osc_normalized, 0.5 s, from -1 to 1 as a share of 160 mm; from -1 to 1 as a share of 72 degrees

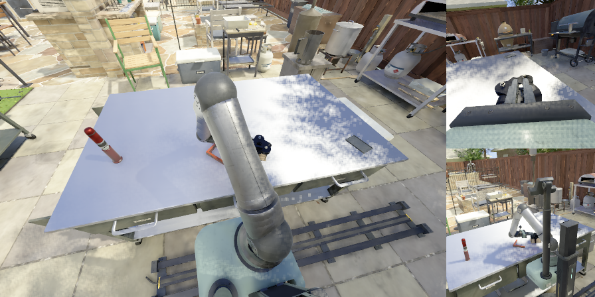R 434 -105 113, -29 -95 -15, -95 30 -4, 10. Base. Head -13 52. Camera 6 133 652, 60 -14 -78, -23 -97 0

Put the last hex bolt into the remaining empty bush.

[0.000, 0.000, -0.049, 0.000, 0.000, 0.000, 0.99, 0.000, 0.000, 0.000, 0.000, 0.000]
